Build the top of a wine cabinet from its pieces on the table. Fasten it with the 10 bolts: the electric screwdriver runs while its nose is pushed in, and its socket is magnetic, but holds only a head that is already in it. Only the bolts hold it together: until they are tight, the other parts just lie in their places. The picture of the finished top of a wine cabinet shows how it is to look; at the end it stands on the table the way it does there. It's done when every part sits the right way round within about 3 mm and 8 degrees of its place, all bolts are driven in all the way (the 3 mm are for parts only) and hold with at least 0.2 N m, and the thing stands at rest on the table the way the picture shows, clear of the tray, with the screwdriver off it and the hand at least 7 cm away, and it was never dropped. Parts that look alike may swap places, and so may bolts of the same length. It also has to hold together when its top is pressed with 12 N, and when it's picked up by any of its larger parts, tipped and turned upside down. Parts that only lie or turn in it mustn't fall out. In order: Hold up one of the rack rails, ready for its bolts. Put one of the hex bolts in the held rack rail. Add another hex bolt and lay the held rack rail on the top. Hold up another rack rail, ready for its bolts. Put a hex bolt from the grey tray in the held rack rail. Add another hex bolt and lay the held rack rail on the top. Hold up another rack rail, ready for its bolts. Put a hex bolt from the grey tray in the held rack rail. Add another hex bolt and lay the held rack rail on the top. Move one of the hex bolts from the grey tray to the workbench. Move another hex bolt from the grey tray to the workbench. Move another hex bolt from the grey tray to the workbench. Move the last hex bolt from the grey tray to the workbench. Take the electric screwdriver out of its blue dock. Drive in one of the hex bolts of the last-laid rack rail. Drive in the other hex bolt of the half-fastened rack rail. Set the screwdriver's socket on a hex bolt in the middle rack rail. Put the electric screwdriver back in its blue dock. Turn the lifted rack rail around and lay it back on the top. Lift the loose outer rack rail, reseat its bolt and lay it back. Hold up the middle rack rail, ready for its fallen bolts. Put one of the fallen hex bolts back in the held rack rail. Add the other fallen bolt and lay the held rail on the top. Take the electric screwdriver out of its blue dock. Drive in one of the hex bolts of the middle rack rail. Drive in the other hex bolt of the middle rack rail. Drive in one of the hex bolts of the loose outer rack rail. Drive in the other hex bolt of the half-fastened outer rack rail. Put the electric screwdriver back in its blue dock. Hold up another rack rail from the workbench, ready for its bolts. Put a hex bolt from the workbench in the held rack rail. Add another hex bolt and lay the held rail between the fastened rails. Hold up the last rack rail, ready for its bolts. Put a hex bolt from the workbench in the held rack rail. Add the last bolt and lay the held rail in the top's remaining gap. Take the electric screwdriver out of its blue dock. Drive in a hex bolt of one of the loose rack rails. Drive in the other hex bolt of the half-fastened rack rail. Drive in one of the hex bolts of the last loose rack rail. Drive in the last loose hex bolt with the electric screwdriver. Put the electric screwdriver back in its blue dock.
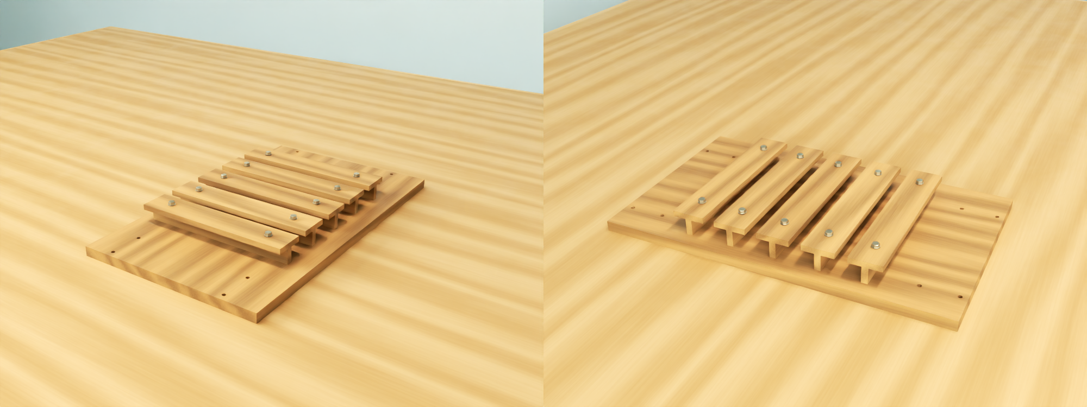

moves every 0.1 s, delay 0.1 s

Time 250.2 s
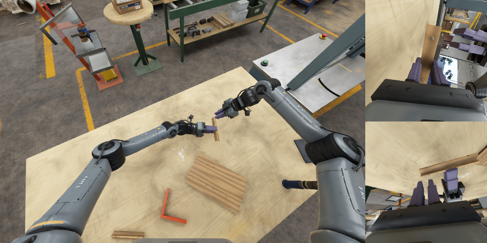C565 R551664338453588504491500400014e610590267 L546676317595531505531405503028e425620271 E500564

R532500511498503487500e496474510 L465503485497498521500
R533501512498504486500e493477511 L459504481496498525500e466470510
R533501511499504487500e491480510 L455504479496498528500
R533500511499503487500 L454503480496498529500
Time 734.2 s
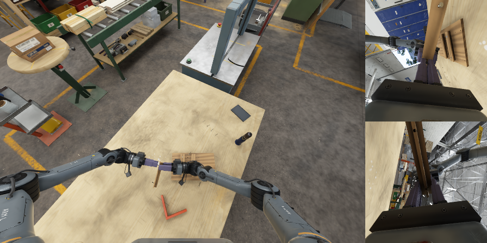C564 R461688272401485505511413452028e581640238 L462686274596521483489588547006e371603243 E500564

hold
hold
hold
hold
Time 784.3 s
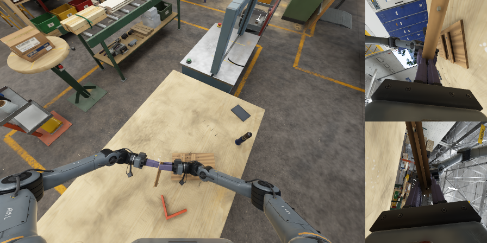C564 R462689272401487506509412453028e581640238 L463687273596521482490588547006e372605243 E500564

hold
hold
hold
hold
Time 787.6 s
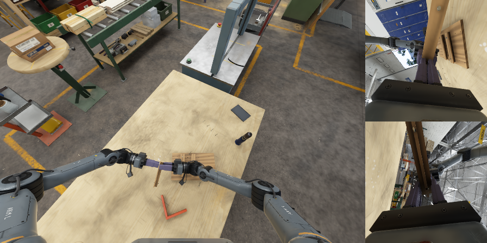C564 R462689272401487506509412453028e581640238 L463687273596521482490588547006e372605243 E500564

hold
hold
hold
hold
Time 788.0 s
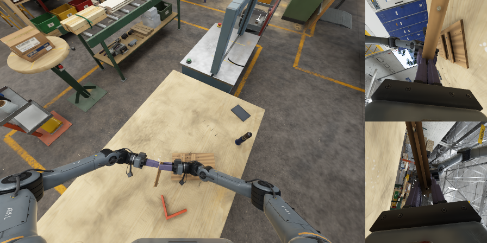C564 R462689272401487506509412453028e581640238 L463687273596521482490588547006e372605243 E500564

hold
hold
hold
hold
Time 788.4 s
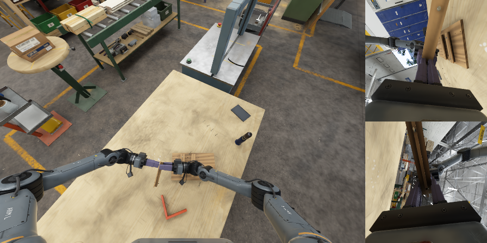C564 R462689272401487506509412453028e581640238 L463687273596521482490588547006e372605243 E500564

hold
hold
hold
hold
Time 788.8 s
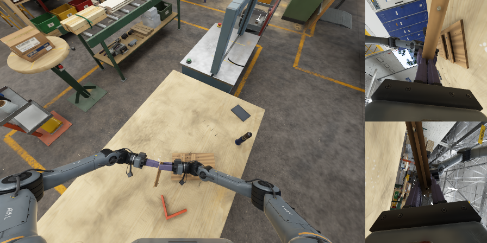C564 R462689272401487506509412453028e581640238 L463687273596521482490588547006e372605243 E500564

hold
hold
hold
hold
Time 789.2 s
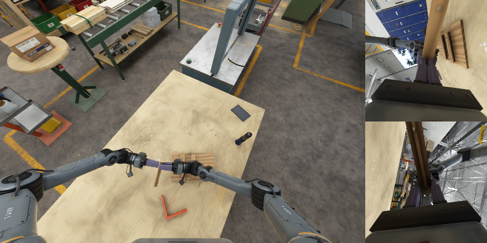C564 R462689272401487506509412453028e581640238 L463687273596521482490588547006e372605243 E500564

hold
hold
hold
hold
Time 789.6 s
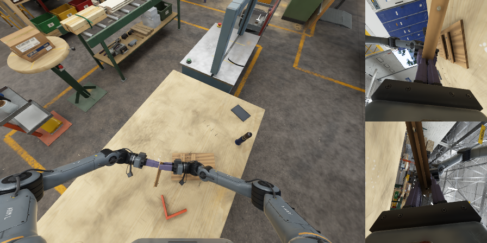C564 R462689272401487506509412453028e581640238 L463687273596521482490588547006e372605243 E500564

hold
hold
hold
hold
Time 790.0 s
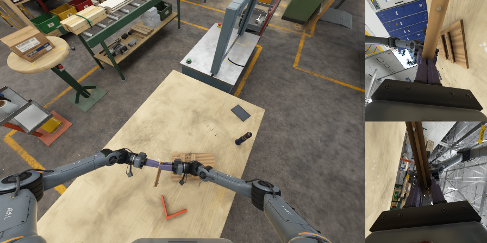C564 R462689272401487506509412453028e581640238 L463687273596521482490588547006e372605243 E500564

hold
hold
hold
hold
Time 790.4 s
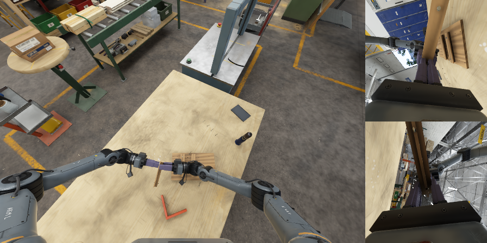C564 R462689272401487506509412453028e581640238 L463687273596521482490588547006e372605243 E500564

hold
hold
hold
hold
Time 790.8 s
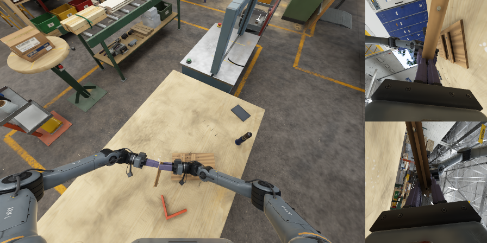C564 R462689272401487506509412453028e581640238 L463687273596521482490588547006e372605243 E500564

hold
hold
hold
hold
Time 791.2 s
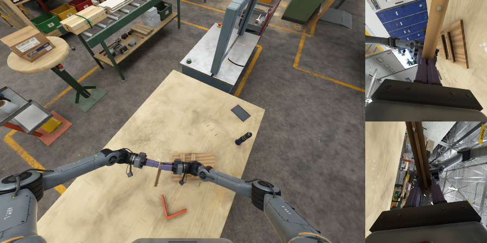C564 R462689272401487506509412453028e581640238 L463687273596521482490588547006e372605243 E500564

hold
hold
hold
hold
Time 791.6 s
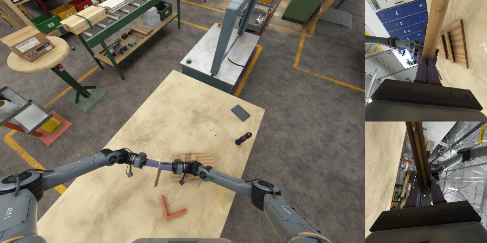C564 R462689272401487506509412453028e581640238 L463687273596521482490588547006e372605243 E500564

L499501502
hold
L499500502
L499499502
